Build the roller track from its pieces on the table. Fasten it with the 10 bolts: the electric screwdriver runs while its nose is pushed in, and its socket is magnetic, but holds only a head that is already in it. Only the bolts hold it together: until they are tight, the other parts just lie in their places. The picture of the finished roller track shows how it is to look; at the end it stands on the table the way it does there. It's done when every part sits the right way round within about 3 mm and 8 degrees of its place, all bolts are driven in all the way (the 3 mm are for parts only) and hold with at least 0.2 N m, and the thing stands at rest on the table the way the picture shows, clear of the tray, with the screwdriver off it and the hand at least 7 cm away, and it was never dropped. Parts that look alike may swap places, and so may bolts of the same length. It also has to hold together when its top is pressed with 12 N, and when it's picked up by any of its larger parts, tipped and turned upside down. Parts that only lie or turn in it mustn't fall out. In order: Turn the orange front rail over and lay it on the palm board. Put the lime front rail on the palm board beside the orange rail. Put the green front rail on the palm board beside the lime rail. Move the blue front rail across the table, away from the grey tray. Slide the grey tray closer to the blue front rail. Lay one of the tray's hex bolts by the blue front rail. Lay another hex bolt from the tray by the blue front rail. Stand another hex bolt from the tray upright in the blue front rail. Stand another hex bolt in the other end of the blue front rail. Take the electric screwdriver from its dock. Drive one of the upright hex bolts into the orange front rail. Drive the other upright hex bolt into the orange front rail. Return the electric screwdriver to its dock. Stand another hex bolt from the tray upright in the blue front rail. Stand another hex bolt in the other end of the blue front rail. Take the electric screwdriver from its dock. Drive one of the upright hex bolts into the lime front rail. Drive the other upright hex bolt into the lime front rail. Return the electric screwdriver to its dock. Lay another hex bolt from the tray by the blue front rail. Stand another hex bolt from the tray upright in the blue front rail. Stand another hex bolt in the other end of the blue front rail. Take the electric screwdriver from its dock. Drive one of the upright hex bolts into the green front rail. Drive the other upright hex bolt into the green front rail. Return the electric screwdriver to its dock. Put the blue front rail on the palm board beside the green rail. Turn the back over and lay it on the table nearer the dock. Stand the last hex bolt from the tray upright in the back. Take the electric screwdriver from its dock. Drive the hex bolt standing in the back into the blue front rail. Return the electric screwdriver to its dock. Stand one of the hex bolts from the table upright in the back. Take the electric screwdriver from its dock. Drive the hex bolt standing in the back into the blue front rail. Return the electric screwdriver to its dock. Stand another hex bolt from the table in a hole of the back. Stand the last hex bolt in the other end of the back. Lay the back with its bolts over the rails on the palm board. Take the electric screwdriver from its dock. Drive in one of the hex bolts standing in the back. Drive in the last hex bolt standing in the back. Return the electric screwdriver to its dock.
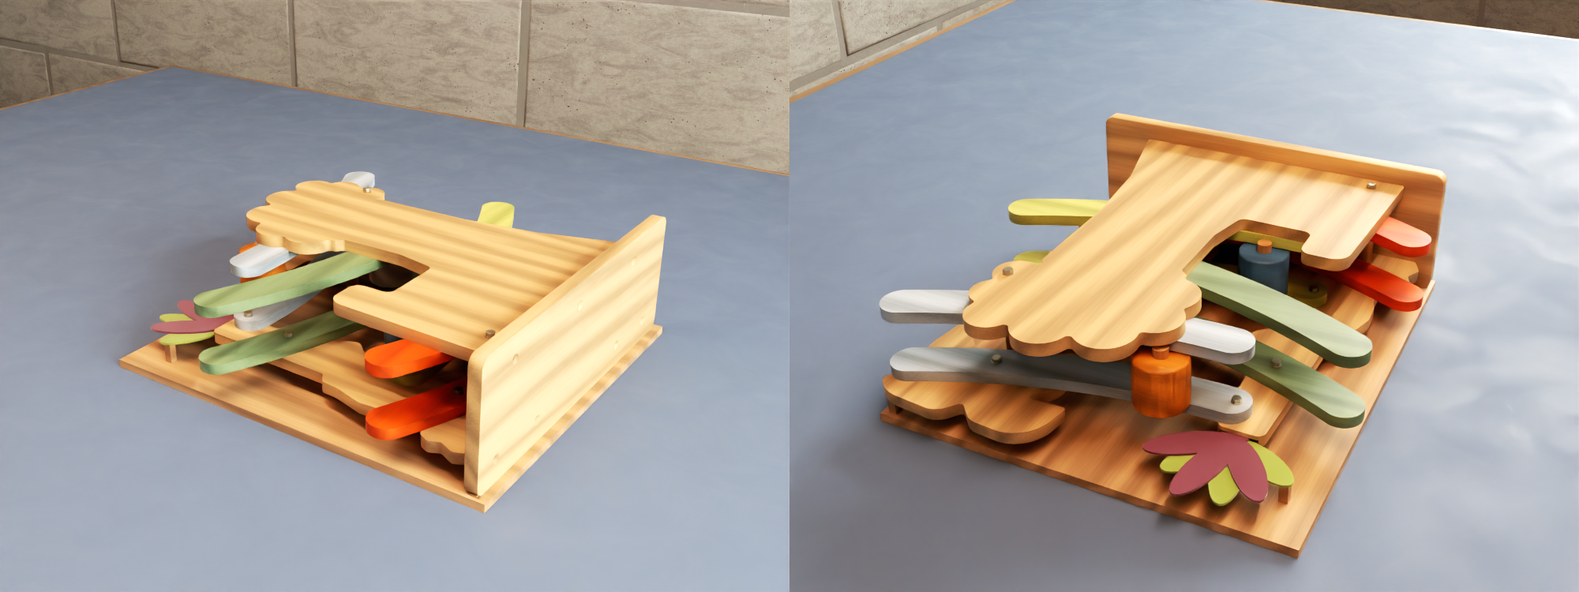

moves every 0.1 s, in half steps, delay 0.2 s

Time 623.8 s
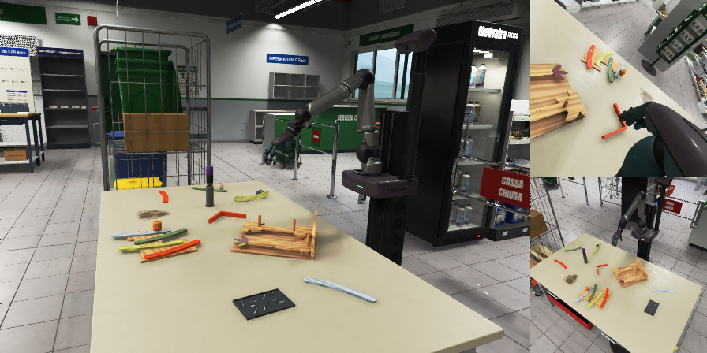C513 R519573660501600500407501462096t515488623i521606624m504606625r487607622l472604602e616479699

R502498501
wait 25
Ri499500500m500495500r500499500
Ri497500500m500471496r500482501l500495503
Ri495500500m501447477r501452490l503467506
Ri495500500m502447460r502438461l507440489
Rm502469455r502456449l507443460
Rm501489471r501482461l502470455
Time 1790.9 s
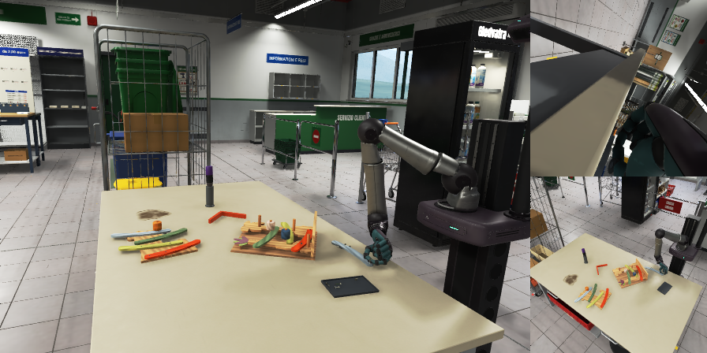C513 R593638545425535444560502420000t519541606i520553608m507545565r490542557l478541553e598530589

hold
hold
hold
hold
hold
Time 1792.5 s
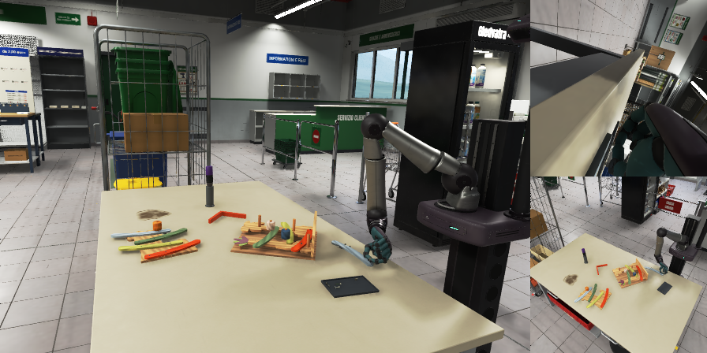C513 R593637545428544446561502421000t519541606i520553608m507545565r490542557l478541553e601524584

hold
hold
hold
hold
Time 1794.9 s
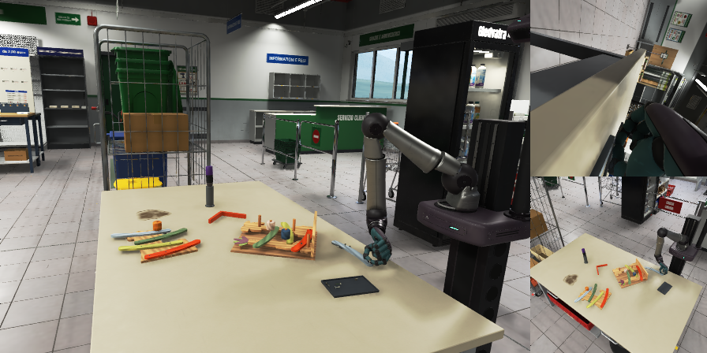C513 R593639545428546447560502420000t518541606i520553608m507545565r490542557l478541553e600525584

R504500501492500512500
R503500499493500510500i500497498r500500501
R504500501
R506500499
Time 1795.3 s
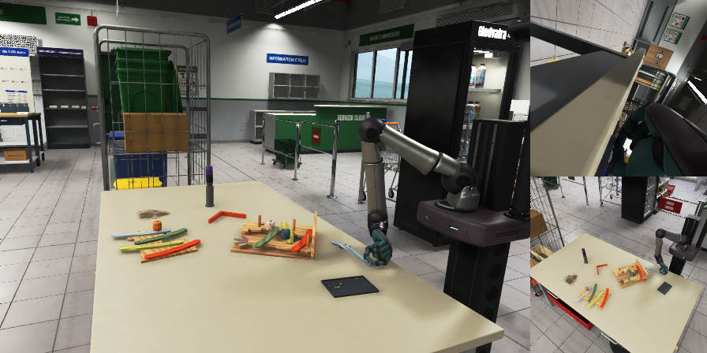C513 R593639545425537445560502420000t518541606i520553607m507545565r490542557l479541553e598531589

hold
hold
hold
hold
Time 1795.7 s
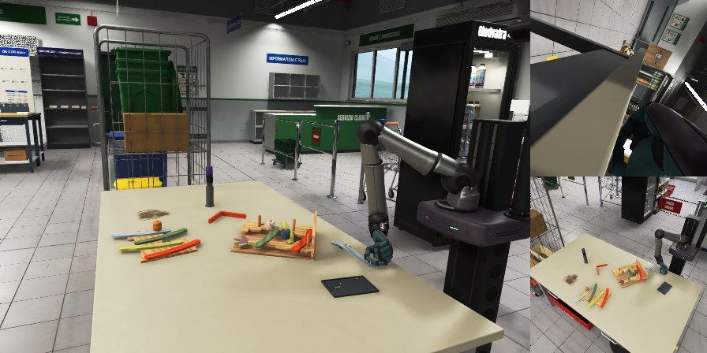C513 R594639545424535445560502420000t518541606i519553607m507545565r490542558l479541553e598531589

hold
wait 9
Rt500501499i500498499
Rt500499500i500499500
Rt500498500i500502500
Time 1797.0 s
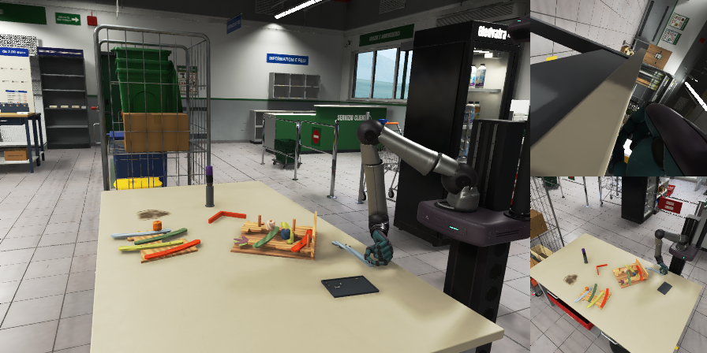C513 R594639545424535445560502420000t518541606i519553607m507545565r490542558l479541553e598531589

hold
hold
hold
hold
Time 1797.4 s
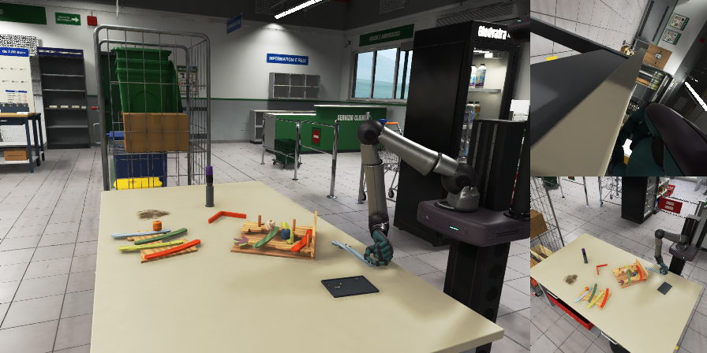C513 R594639544424535445560502420000t518539606i519554607m507545565r490542558l479541553e598531589

hold
Rt500499500i499502500
hold
Rm500500501r500500501l500500501
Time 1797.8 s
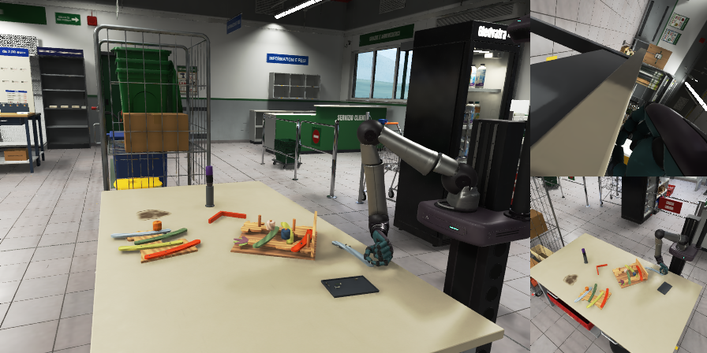C513 R594639545424535445560502420000t518539606i519555607m507545565r490542558l479541553e598531589

Rt500499500i500501500m500498503r500499504l500499503
Rm500499504r500499505l500499504
Rt500499500r500499505l500499504
Rt499496500i499503500m500500502r500499504l500499503
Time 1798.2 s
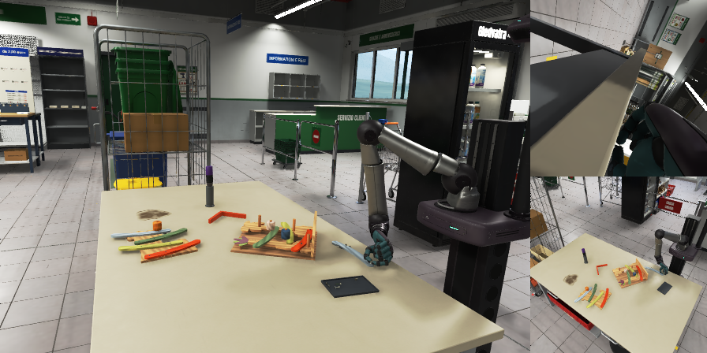C513 R594639544424535445560502420000t518538606i519557607m507543567r490542561l479540555e598531589

Rm500500502l500500502
Rm499500502
Ri500501500m499500502l500500501
R502496501m500500502
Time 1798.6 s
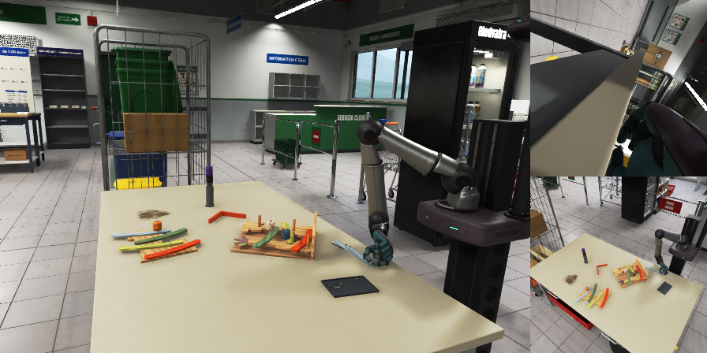C513 R594639544424535445560502420003t517534606i518560608m507543571r490540566l479539559e598531589

R502492501m500500502
R503484502502498497500m500500502
R507476504507498490500
R508466505514500483500t500499500
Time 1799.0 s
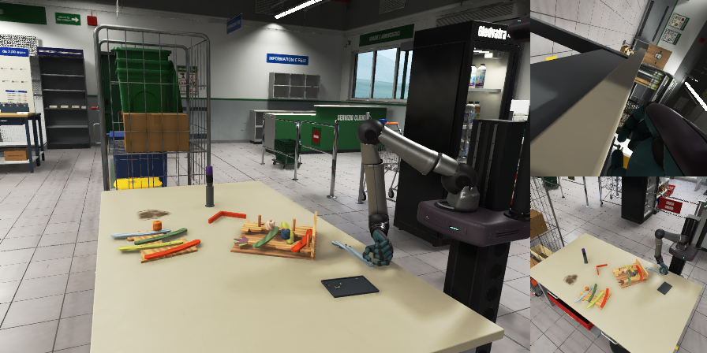C513 R594638545425535444560502420003t517534606i518561608m506543573r490540566l479539559e598530589

R509462508519500474500
R508462505521500475500
R507470504517500478500
R505480503512502486500
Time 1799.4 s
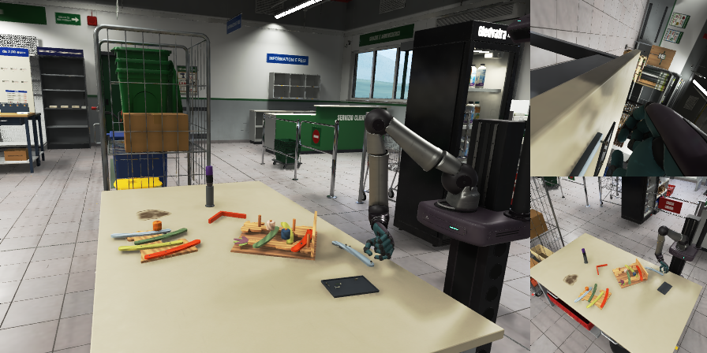C513 R596633546430549448561502420004t517533606i518561608m506543574r490540566l479539559e605517582

hold
hold
R502498501
hold
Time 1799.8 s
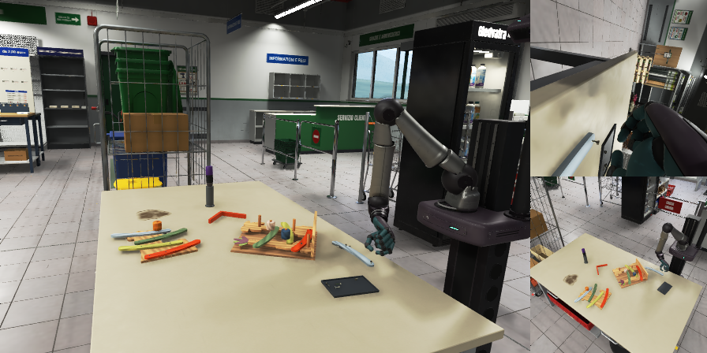C513 R596631546433556451560502420004t517533606i518561608m506543574r490540566l479539559e609512579

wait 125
R502494501
R502486501
R504470501
R506448502
R504428501
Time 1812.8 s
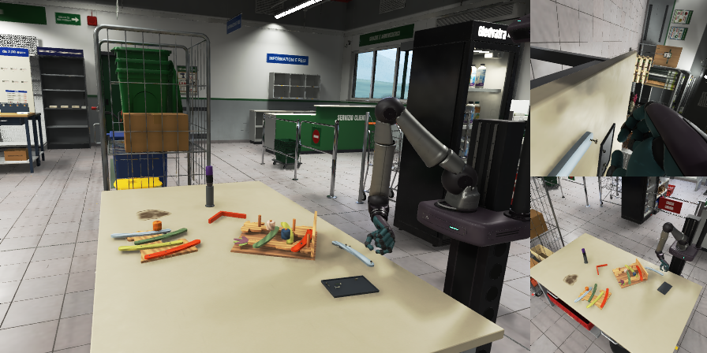C513 R596629546433556451560502420004t517533606i518561608m506543574r490540566l479539559e610510578

R503416499
R499420497500498500500
R501438498
R500460500
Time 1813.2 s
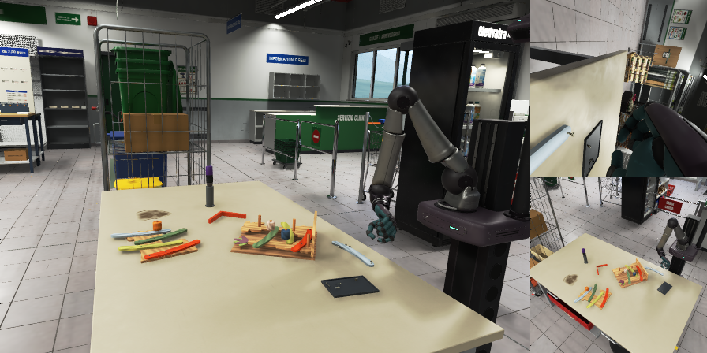C513 R596616546433556451560502420004t517533606i518561608m506543574r490540566l479539559e623498575

R502480501
hold
hold
hold
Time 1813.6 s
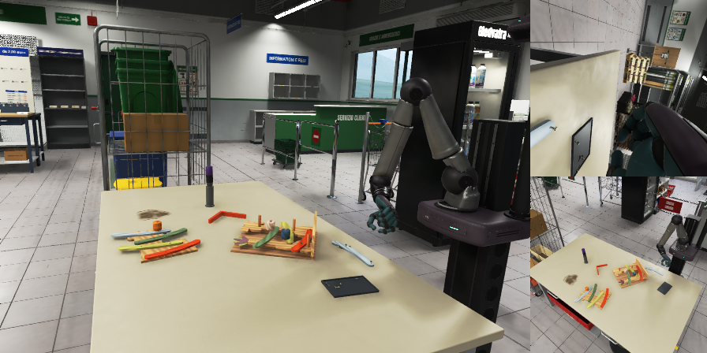C513 R596611546433556451561502420004t517533606i518561608m506543574r490540566l479539559e629494574

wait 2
B500497500
B500490500
B500480500
B500469501
B500460501
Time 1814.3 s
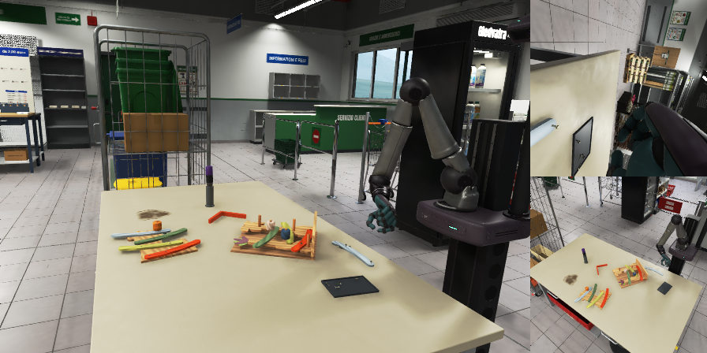C513 R595611549433556451561502420004t517533606i518561608m506543574r490540566l479539559e627494578

B500452501
B500445501
B500438501
B500434501
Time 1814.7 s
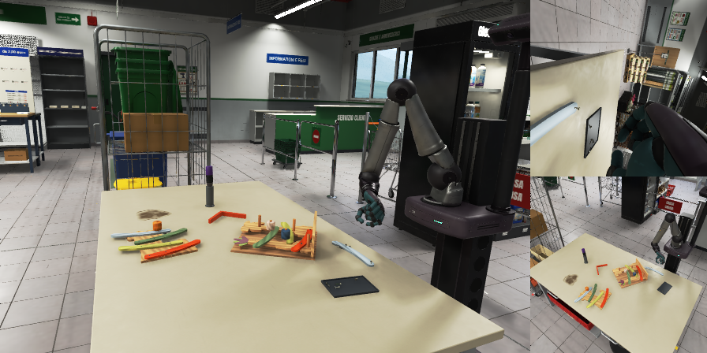C513 R588611567434556451561502421004t517533606i518561608m506543574r490540566l479539559e620494596

B500431502
B500430502
B500429502
B500431501
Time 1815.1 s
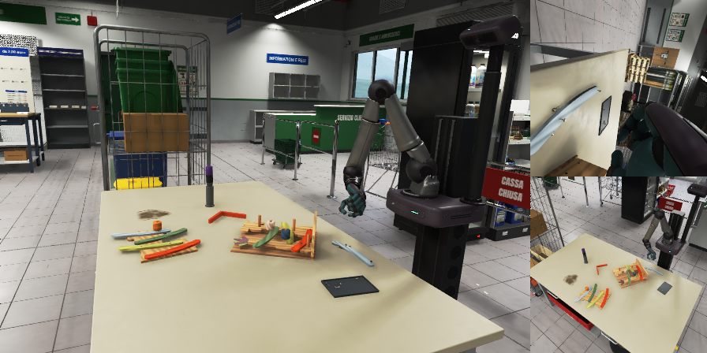C513 R577611594434556450561502421004t517533606i518561608m506543574r490540566l479539559e609494622

B500434501
B500439501
B500445501
B500453501
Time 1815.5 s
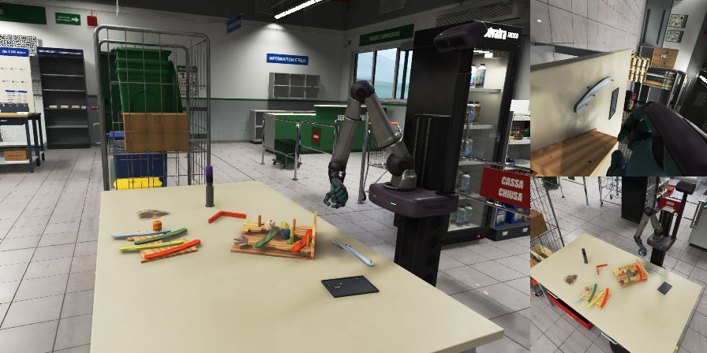C513 R566611619434556450561502421004t517533606i518561608m506543574r490540566l479539559e598494648

B500461501
B500470501
B500480501
B500490500
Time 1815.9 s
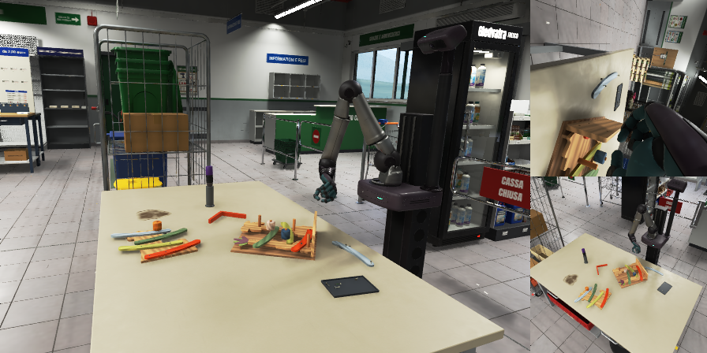C513 R560611635434556450562502421004t517533606i518561608m506543574r490540566l479539559e592494664

hold
hold
hold
hold
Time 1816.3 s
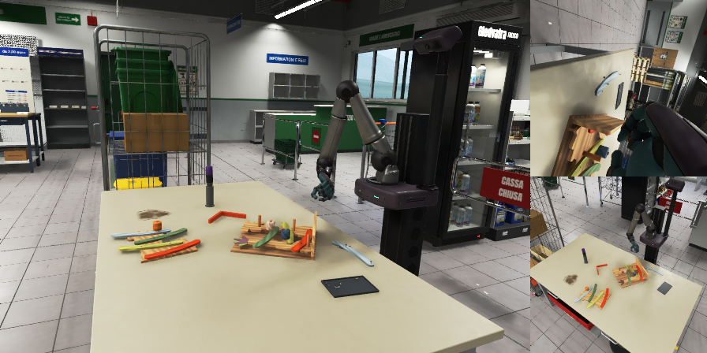C513 R559611637434556450562502421004t517533606i518561608m506543574r490540566l479539559e591494666

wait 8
Ri500501500
Rt501498504i499504505m500500503
Rt501488513i499515514m499501516
Rt500476518i501530518m498518539
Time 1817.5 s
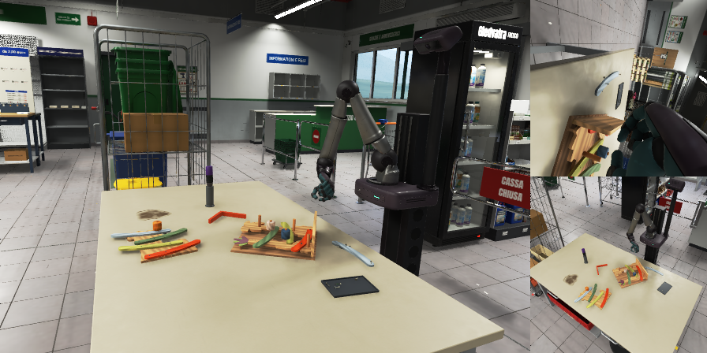C513 R559611637434556450562502421005t517532607i518562609m506543574r490540566l479539559e591494666

Rt498464513i503535511m498551546
Rt499471506i505527502m501556534
Rt498480499i505513498m502544512
Rt499490498i504506498m502521500
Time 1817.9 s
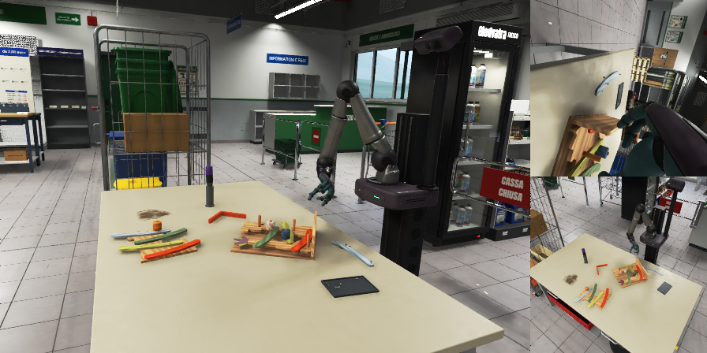C513 R559611637434556450562502421080t517497625i520600626m504585625r490540566l479539559e591494666

hold
hold
Rm500501500
hold
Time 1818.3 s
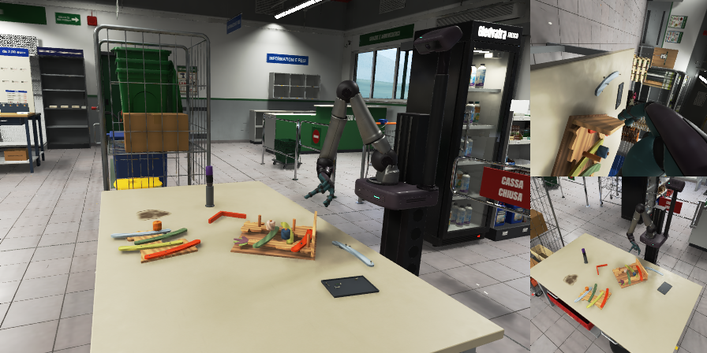C513 R559611637434556450562502421096t515487623i524606624m506606625r490540566l479539559e591494666

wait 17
R501496503499502502500
R498488503496504502500
R491478506493510503500
R480466508489516505500
R470456514485524509500
R456448519479530510500
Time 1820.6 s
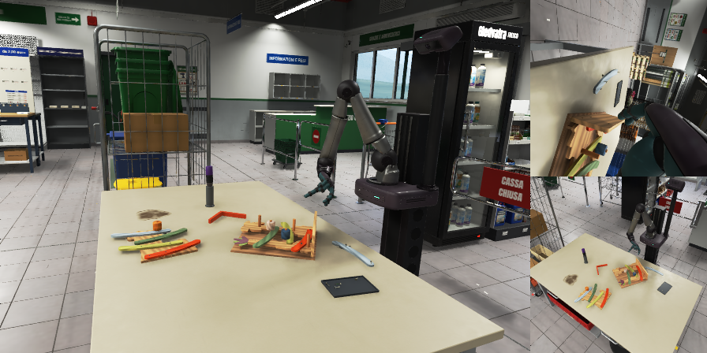C513 R558608638432554451559501419096t515487623i524606624m506606625r490540566l479539559e592493667

R446448524475534510500
R436454532473536508500
R430462538471536507500t500501500i500499500m500499500
R426470540471536505500
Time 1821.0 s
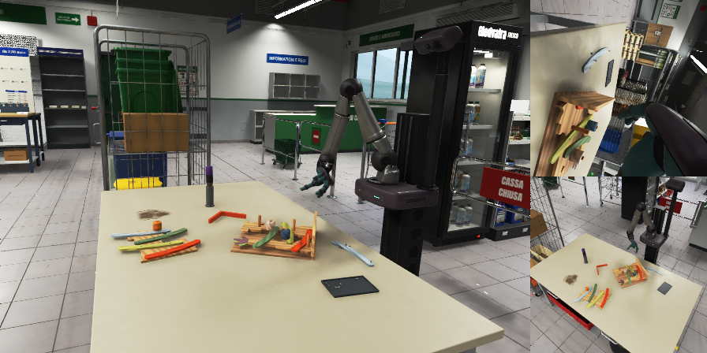C513 R549600641421545458544493410096t515487623i524606624m506606625r490540566l479539559e595492669

R424478539467534502500t500502500i500497501m500498500
R424482539467534502500i500497501
R424486539466532501500t499502501i500498501m500498500
R426488540465532499500
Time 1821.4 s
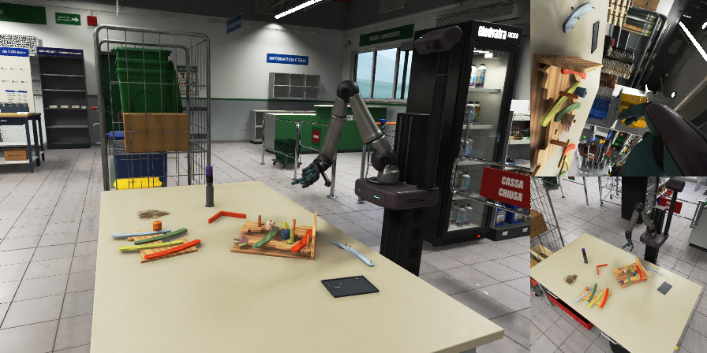C513 R536594648412536468525477406096t516489623i524604624m506605625r490540566l479539559e589496674

R426490540464530496500t500502501i500499501m500498500
R424490543464528496500
R424488543463528495500t500504501i500497501
R423486545463526495500t500508502i500495501m500497501r500500499l500500499
